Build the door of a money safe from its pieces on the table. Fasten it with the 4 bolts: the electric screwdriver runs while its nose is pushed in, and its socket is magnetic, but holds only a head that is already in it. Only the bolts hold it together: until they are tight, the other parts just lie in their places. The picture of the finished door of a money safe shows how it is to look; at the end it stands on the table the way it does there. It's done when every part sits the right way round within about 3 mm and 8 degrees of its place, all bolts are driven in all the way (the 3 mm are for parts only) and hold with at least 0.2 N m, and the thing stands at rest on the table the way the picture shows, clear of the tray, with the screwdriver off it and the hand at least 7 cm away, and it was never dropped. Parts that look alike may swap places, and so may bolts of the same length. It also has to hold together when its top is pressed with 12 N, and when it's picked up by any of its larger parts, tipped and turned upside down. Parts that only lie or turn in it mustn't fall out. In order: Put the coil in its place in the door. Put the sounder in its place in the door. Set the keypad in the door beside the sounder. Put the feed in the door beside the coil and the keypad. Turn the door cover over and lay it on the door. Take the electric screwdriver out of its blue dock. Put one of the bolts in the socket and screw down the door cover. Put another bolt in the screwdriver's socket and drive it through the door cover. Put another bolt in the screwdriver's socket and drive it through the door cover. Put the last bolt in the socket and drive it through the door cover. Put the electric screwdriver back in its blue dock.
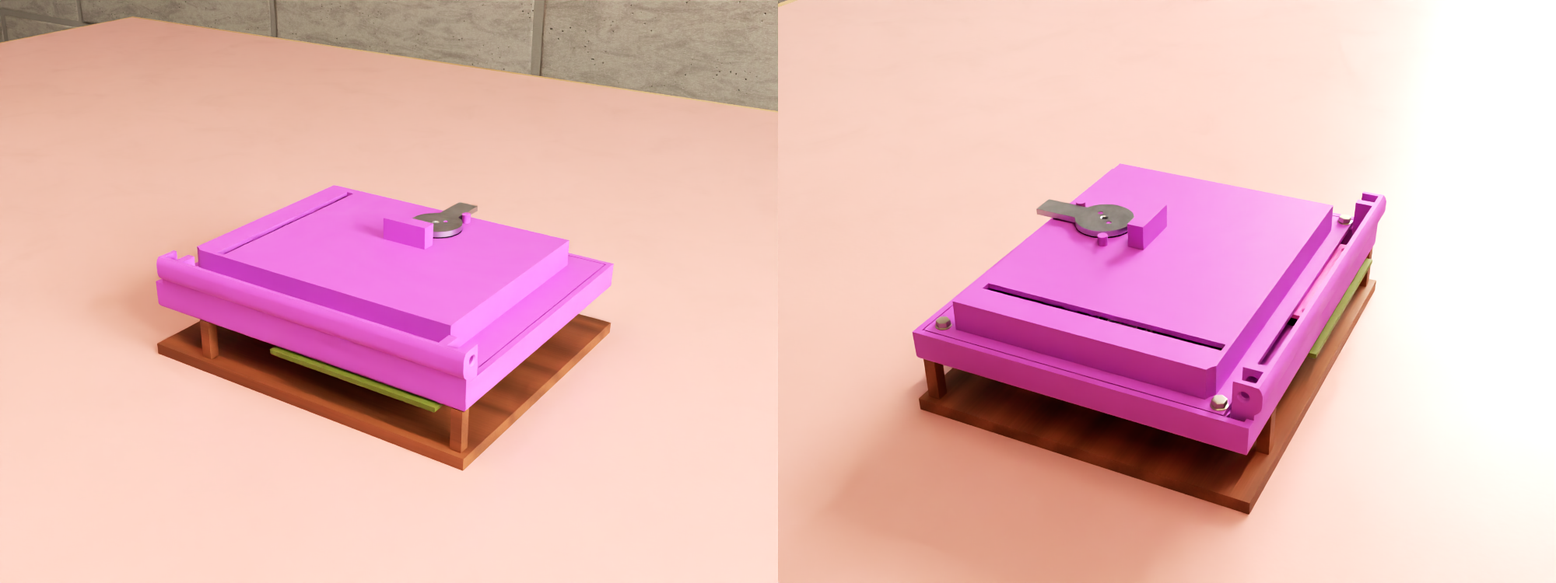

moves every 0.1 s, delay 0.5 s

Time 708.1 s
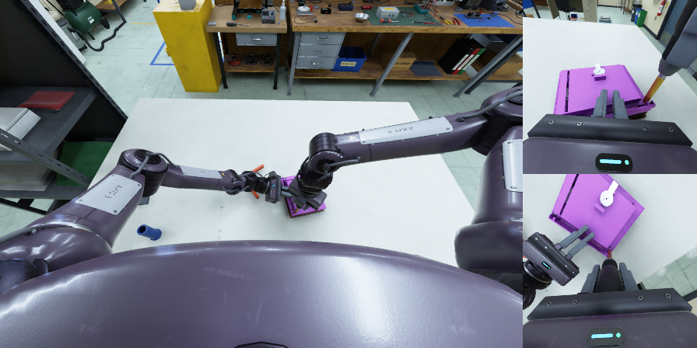C559 R534652306500600500580500440034e598546300 L535673325591541492491501400009e429586301 E500560

R500506499
R500505499
hold
hold
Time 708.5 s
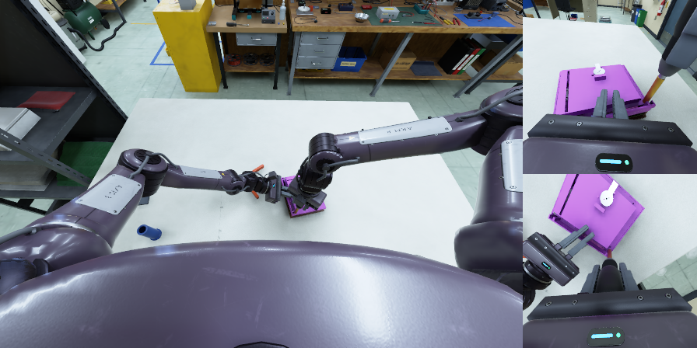C559 R534652306500600500580500440034e598546300 L535673325591541492491501400009e429586301 E500560

R501505499
hold
hold
R500505499 L497509499
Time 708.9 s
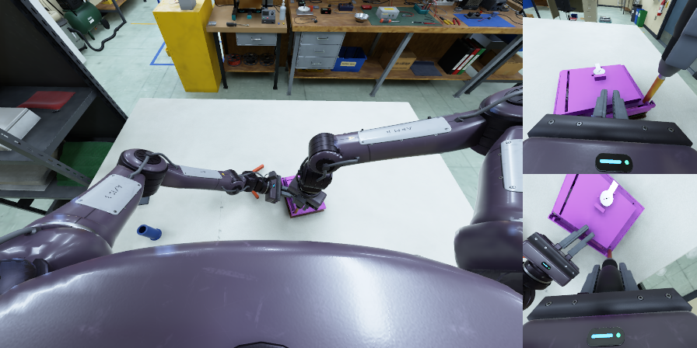C559 R534652306500600500580500440034e598547300 L535673325591541492491501400009e429586301 E500560

hold
R500506499
L497508498
hold
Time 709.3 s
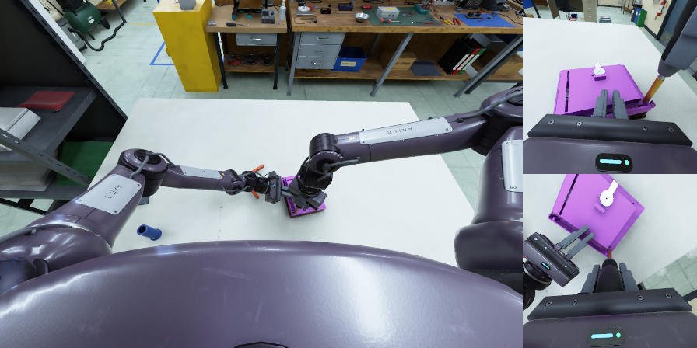C559 R534652306500600500580500440034e598547300 L535673325591541492491501400009e429586301 E500560

hold
R501505499 L498509499
hold
hold
